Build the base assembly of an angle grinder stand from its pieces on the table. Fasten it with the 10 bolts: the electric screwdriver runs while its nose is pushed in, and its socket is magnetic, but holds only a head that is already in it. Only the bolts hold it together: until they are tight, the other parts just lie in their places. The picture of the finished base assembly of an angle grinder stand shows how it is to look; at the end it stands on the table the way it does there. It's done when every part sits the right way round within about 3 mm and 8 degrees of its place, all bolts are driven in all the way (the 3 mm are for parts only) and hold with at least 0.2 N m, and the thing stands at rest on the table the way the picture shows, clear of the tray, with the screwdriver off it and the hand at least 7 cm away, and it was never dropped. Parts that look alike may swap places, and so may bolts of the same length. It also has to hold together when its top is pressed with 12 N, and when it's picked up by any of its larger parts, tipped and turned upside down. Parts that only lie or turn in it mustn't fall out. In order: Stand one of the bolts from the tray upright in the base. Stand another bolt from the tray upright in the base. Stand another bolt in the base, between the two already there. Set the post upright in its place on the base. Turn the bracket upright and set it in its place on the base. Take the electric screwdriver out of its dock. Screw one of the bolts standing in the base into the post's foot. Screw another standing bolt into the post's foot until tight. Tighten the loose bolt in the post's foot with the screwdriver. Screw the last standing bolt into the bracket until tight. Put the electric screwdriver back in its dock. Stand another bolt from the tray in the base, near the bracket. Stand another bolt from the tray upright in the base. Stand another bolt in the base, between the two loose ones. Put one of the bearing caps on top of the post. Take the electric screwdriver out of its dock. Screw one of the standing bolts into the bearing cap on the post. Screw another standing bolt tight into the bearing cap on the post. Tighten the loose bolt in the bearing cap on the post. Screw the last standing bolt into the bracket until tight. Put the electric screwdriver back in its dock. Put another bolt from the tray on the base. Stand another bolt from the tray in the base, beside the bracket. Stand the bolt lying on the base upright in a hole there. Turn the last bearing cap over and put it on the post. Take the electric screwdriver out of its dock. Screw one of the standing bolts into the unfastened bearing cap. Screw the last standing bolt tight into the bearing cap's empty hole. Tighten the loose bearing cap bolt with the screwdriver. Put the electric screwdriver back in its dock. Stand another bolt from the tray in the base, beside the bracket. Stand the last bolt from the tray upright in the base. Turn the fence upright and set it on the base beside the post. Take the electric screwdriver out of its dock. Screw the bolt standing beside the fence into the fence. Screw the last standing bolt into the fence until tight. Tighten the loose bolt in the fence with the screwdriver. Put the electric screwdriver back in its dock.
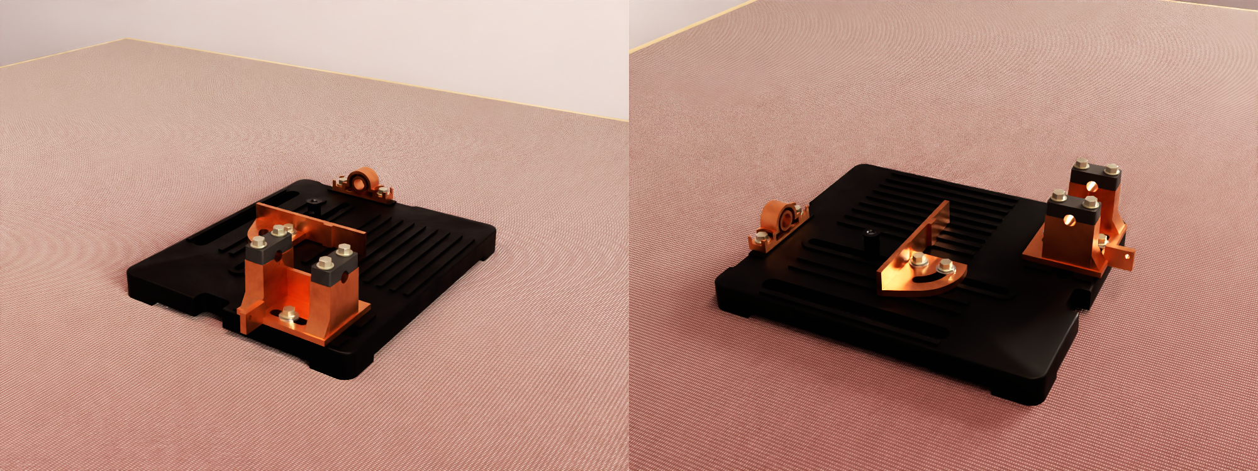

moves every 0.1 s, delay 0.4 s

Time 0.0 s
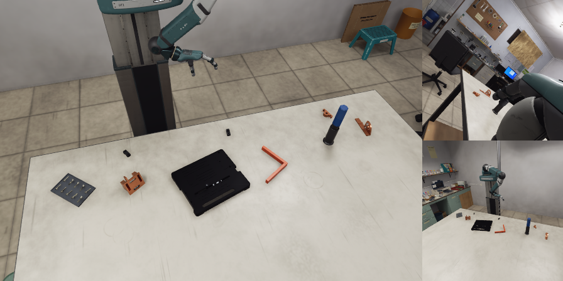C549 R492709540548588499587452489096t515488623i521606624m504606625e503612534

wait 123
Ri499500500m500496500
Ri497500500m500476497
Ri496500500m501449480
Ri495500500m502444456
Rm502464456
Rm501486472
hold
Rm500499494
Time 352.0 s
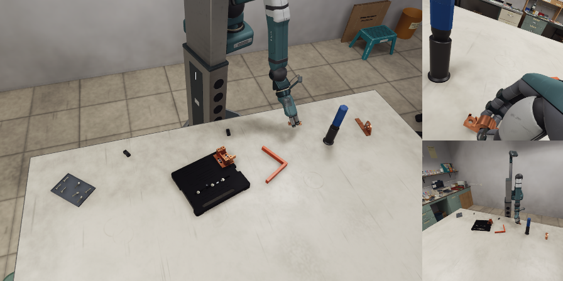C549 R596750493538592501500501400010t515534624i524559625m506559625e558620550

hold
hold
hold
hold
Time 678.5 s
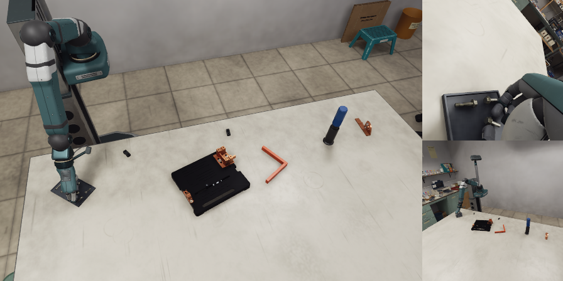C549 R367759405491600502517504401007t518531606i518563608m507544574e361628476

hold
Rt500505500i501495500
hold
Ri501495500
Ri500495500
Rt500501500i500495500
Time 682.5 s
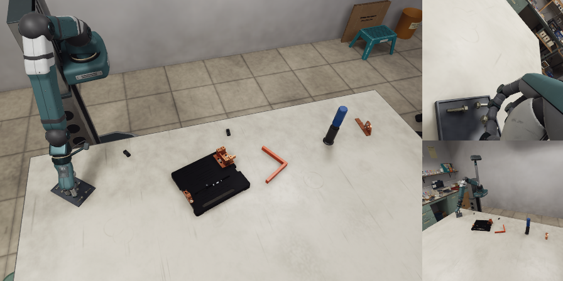C549 R367753405491600502517504401000t518538606i522551607m507545563e361624478

R525489490500498498500
R533494489499497498500
R538497489499496498500t503509495
R541499489499496497500
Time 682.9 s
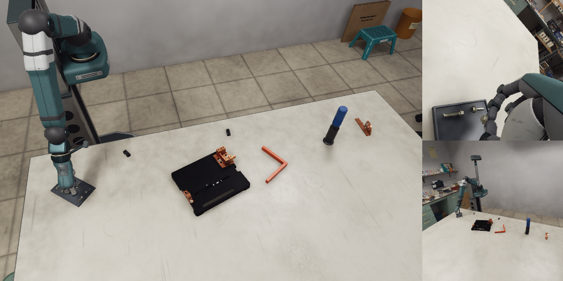C549 R370747404492600502518504402000t518538606i522551607m507545563e362621480

R543500488499497497500
R544499489499497497500i499492494
R545499491500496497500
R547499493500496497500
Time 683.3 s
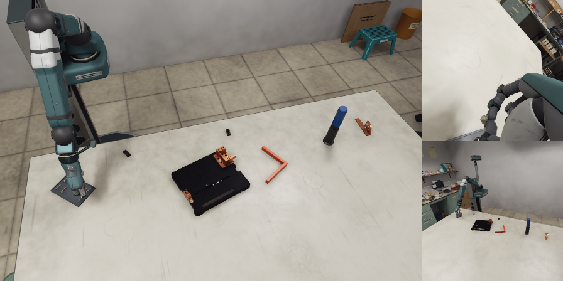C549 R383745400494600501522502403000t519538606i522551607m507545563e369623480

R549501493499496497500i501494496
R549501494499496497500
R548500495500496497500
R548499497500496497500t501508496
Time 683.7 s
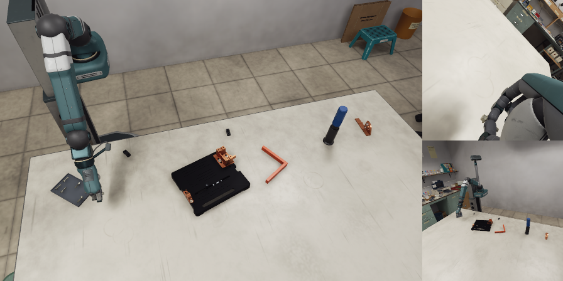C549 R401745395498600501527501404000t520538605i519552607m507545563e377627479

R548500500500496497500
R548500503500496497500
R548499504500497496500
R549499505500496496500
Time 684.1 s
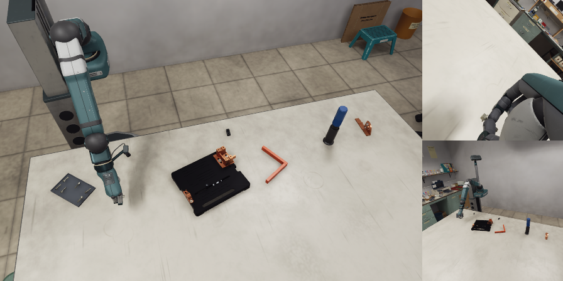C549 R423745393502600501533500406000t520538606i519552607m507545563e385633478

R549498506500496497500
R549499508500496497500
R550498509500496497500t500508496
R550499511500496497500
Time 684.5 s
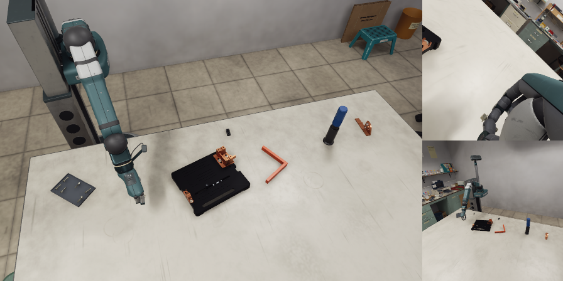C549 R443745394507600501538499407000t521538606i519552607m507545563e393638480

R551499512500496497500
R551501514500496497500
R550503515501497497500
R545506514501497497500i502493495
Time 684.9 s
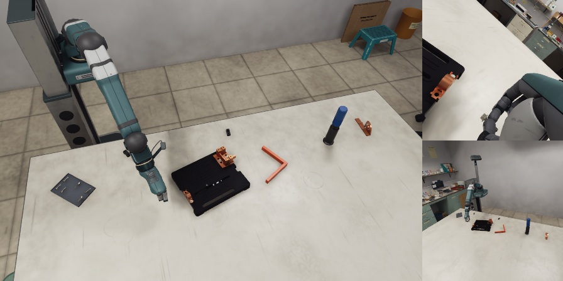C549 R460745396510600502543498410000t520538606i519552607m507545563e402644482

R535510512500498497500
R523513509500498498500i501492495
R512513505i498492494
R506510502t501508495i497492494
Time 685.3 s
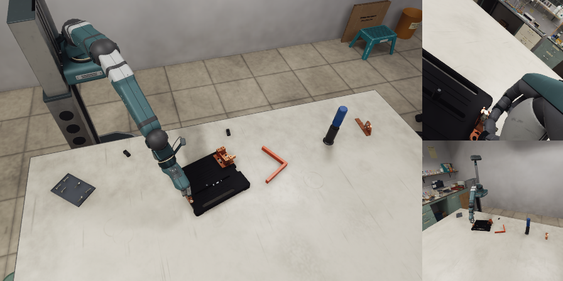C549 R481745402513599504547497412000t520538606i519552607m507545563e410654485

R502505501
Ri501492495
hold
Ri501493495
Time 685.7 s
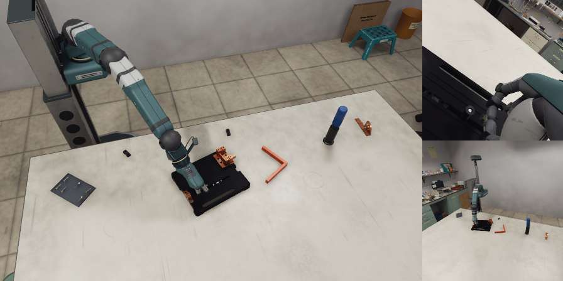C549 R489750405515599505549497413000t519538606i521552607m507545563e412661486

hold
hold
hold
hold
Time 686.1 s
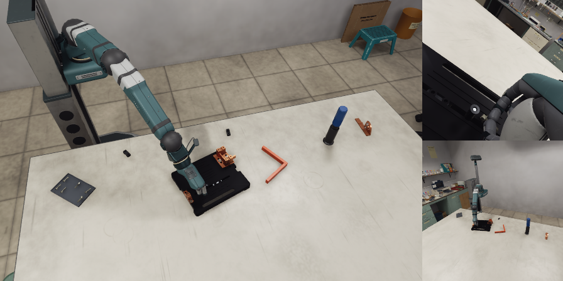C549 R489751405515599505549496413000t520538606i519552607m507545563e412661486

hold
Rt500508496
hold
hold
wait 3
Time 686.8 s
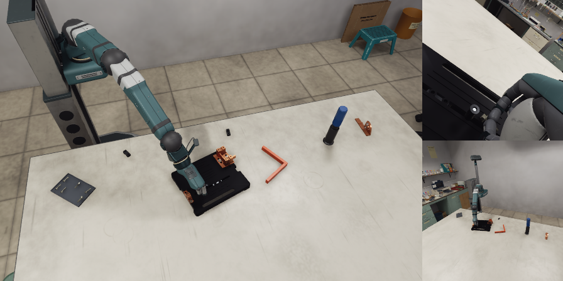C549 R489751405515599505549496413000t520538606i519552607m507545563e412661486

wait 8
R500502500499498501500i502492495
R500505499497494503500
R500507499496493504500
R500506500497495503500t500508495
R500504500
Rt499508495
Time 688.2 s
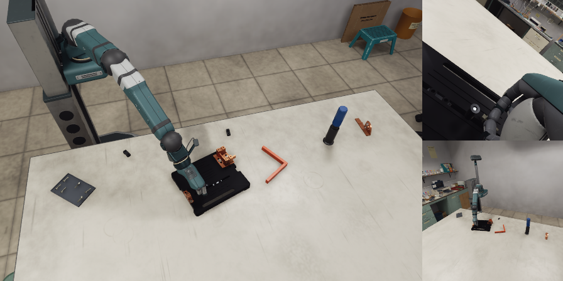C549 R489752404512599503553496416000t520538606i519552607m507545563e412663486

hold
hold
hold
hold
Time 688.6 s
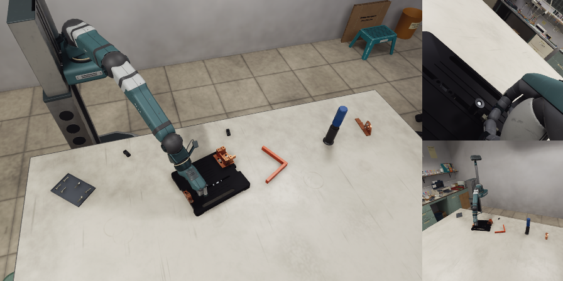C549 R489754404510599501556495417000t519538606i519552607m507545563e413665486

hold
Rt500506497i501494497
Rt500502499i500498499
Rt500499500i500501500
Rt500497500i500503500
Rt500494500i499505499
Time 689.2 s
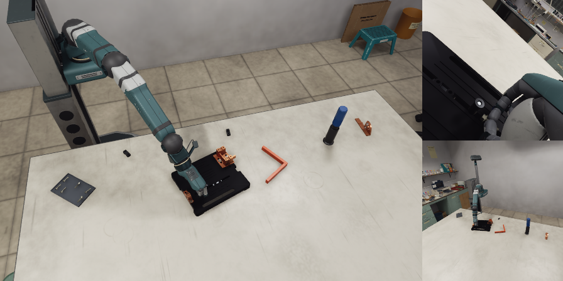C549 R489754404511599501556495417000t519538606i519552607m507545563e413664486

Rt500493502i499509500m500499505
Rt499496501m500499506
Rm500501507
Rm500500506
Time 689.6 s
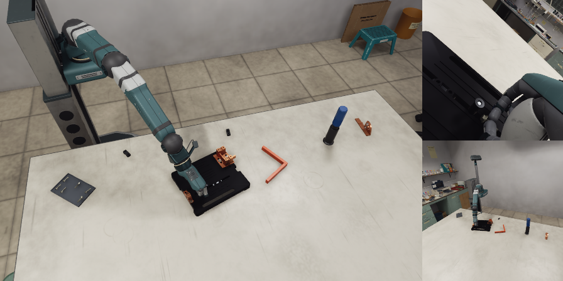C549 R489754404511599501556495417000t519535606i519555607m507545563e413664486

Rm500500505
Rm500499504
hold
hold
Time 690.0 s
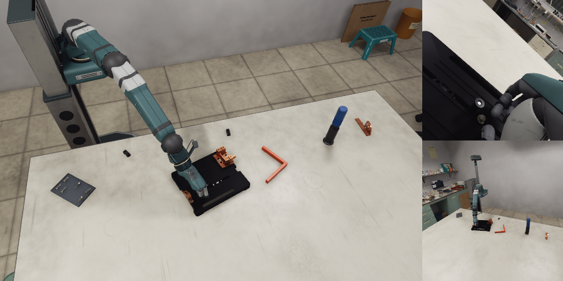C549 R489754404511599501556495417007t518531607i518562607m507545570e413664486

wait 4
R501497500
R501493500
R500488501
R500486501
R500485501
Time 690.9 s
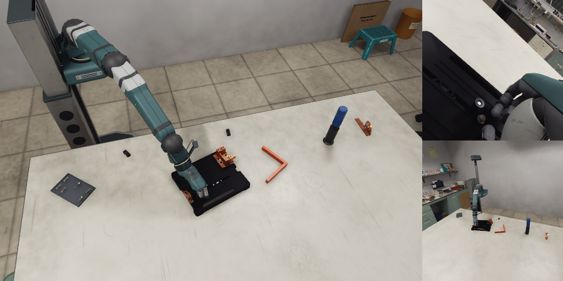C549 R489754404511599501556495417007t518531607i518562607m507543574e413664486

R500489501
R500493500
hold
hold
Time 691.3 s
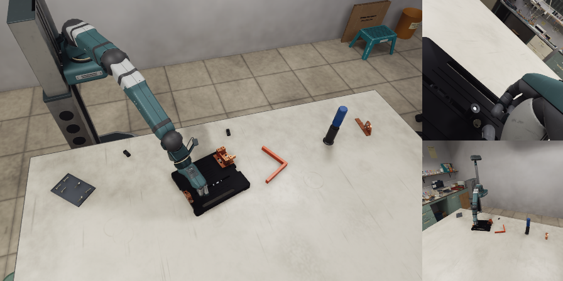C549 R489749405511599501556495417007t518531607i518562607m507543574e412660486

hold
hold
hold
hold
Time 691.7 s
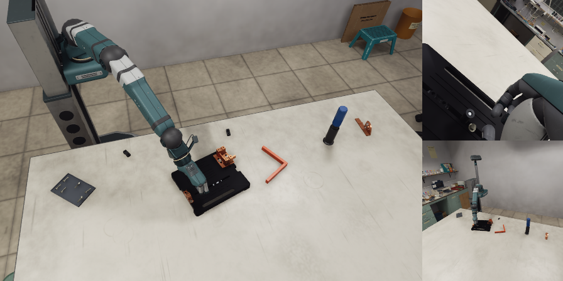C549 R489747405511599501556495417007t518531607i518562607m507543574e412658486

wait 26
R499498500
R499493500
R500487499t500501500
R501482499
R501481499
R500483500
R500487500
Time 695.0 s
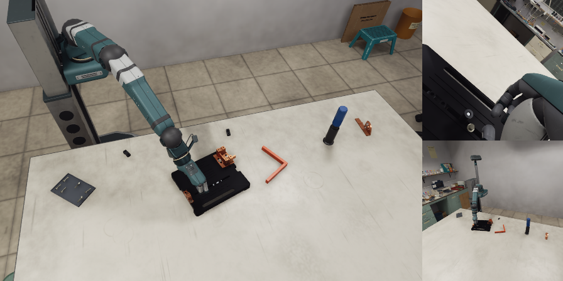C549 R489744404511599501556495417006t518532607i518562607m507543574e412656486

hold
hold
hold
hold
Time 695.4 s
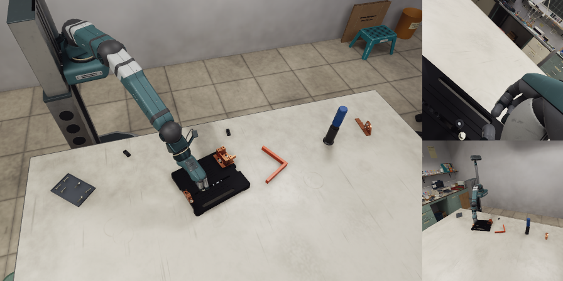C549 R489738404511599501556495417006t518532607i518562607m507543574e412652487

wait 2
B500500499
R496500497 B500500490
R488500488500502500500 B500500475
R477499477500504500500 B500500463
R475500477500505500500 B500500464
R489500491500502500500 B500500479
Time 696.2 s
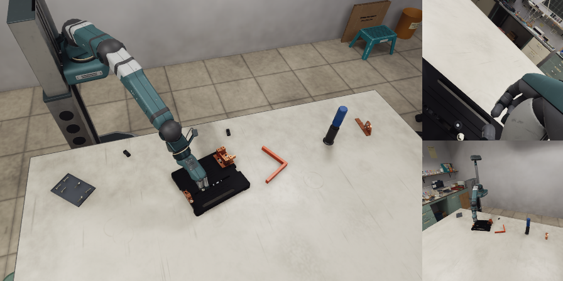C549 R489737404511599501556495417006t518532607i518562607m507543574e411652486

R511500509500498500500 B495500493
R524500520500495500500 B485500501
R521500518500496500500 B472500501
R511498511500497500500 B460500501
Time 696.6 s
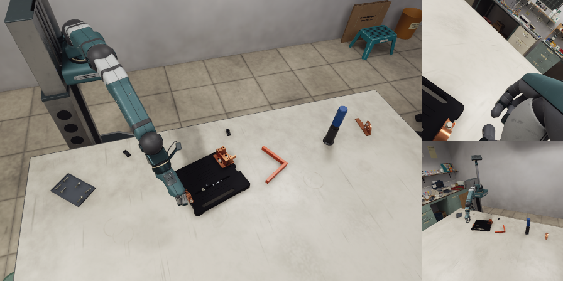C549 R467737384510599500543495410006t518532607i518562607m507543574e402653478

R505499505 B450500500
R502499502 B442500500
B436500500
B432500500
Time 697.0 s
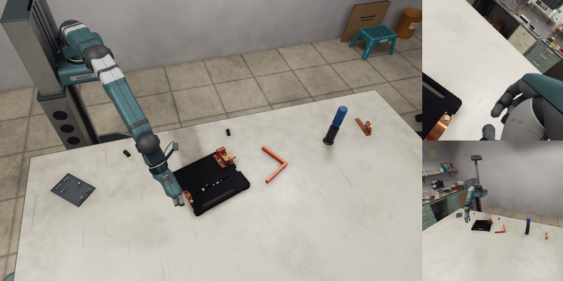C549 R467737388510599500548495412006t518532607i518562607m507543574e396652478

B431500500
B433500500
B437500500
B444500500
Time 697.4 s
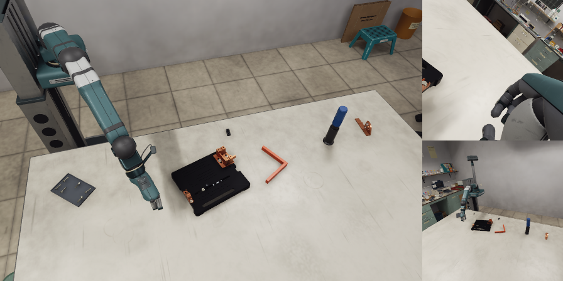C549 R444737383510600500548495413006t518532607i518562607m507543574e371652472

B453500500
B464500500
B477500500
B489500500
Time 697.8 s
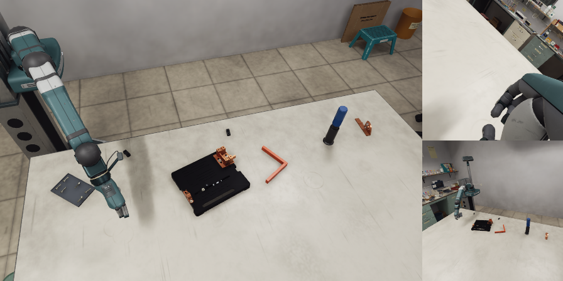C549 R418737376510599500548495413006t518532607i518562607m507543574e346652465

hold
hold
hold
R499500500
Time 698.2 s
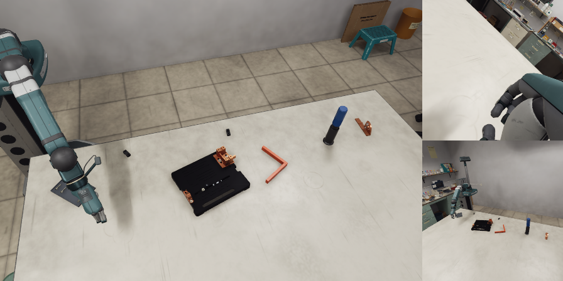C549 R405737372510599500548495413006t518532607i518562607m507543574e336652462

hold
hold
hold
hold
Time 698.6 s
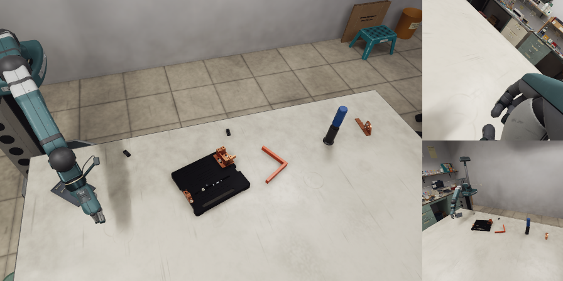C549 R405737372510599500548495413006t518532607i518562607m507543574e336652462

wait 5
R500505500
R500513500e500513500
R500521500e500521500
R500522501
R500516500e500518501
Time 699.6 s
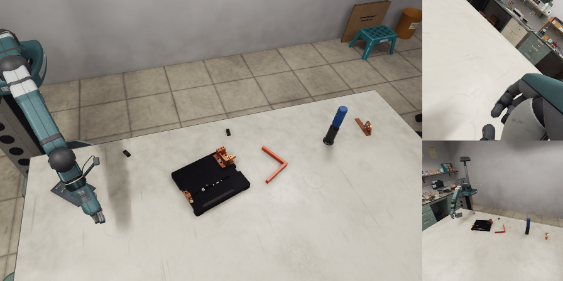C549 R405737372510599500548495413006t518532607i518562607m507543574e336652462

R500509500
hold
hold
hold
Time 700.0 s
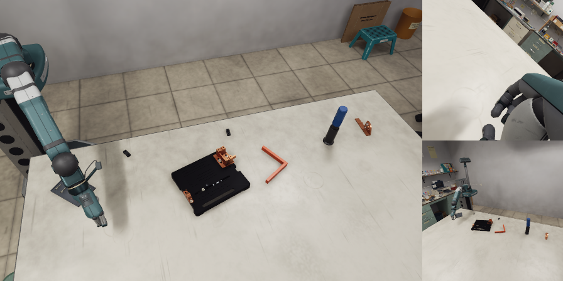C549 R405745373510599500548495413006t518532607i518562607m507543574e336660462

hold
hold
hold
hold
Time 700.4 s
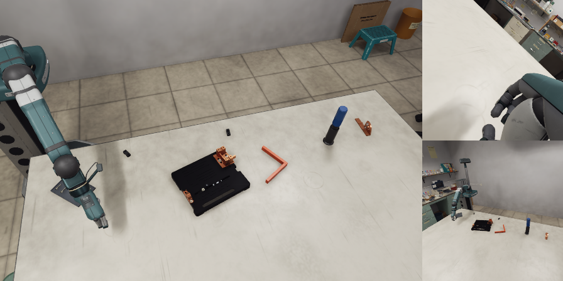C549 R405747372510599500548495413006t518532607i518562607m507543574e336661462

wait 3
R498500503499499500500
R494501507498498501500
R488502516497496502500
R481504525495494503500
R475504534493491504500
R470505539492490505500
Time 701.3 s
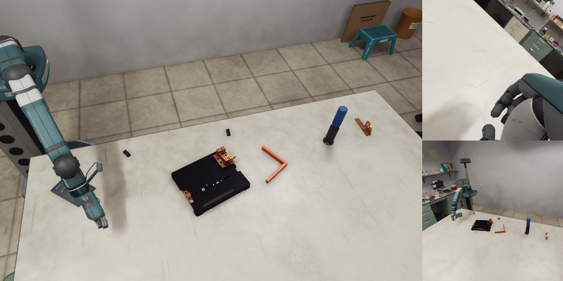C549 R405747373510600499549494413006t518532607i518562607m507543574e336658463

R468506542492489506500
R468508543492489506500
R470507542492490506500
R473506537493491506500
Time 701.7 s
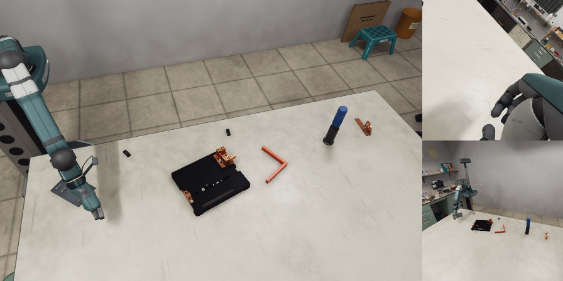C549 R396748384506599491558490419006t518532607i518562607m507543574e333642467

R479505529494493505500
R486504520496495503500
R492502511
R497501504500499501500
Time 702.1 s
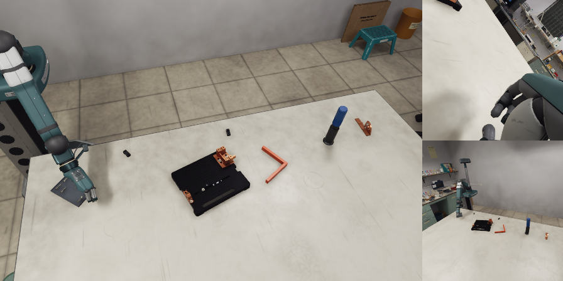C549 R383751401500598479570485430006t518532607i518562607m507543574e330631472

R499500500
hold
hold
hold
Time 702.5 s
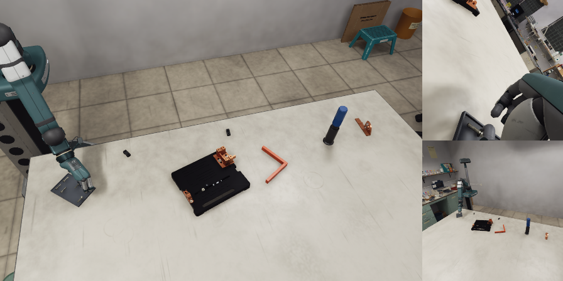C549 R378752408498597474574484435006t518532607i518562607m507543574e329629473

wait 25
R500502500
R499507500
R499512499
R499514499500501500500
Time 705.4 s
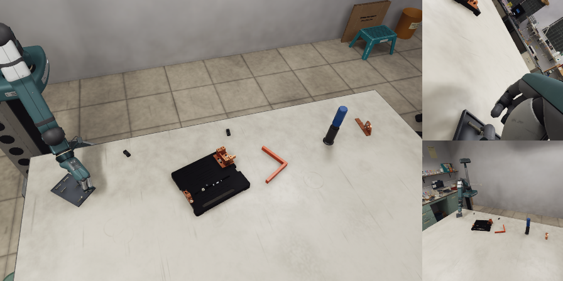C549 R378752408498597475574485435006t518532607i518562607m507543574e329629473

R499513499
R499510500
R500505500500500500500
hold
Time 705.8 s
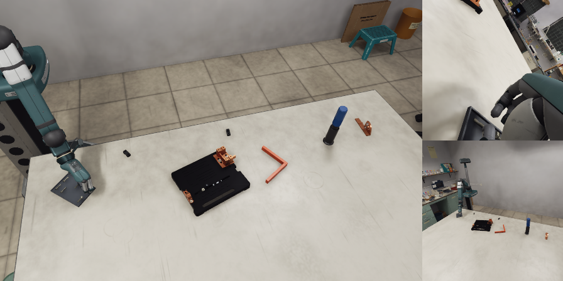C549 R378756407498597475574485435006t518532607i518562607m507543574e330632472

Rt500501500i500499500
Rt500503498i500497499m500500498
Rt501506497i501494498m500500497
Rm500500497
Rt500497502i500502502m499500502
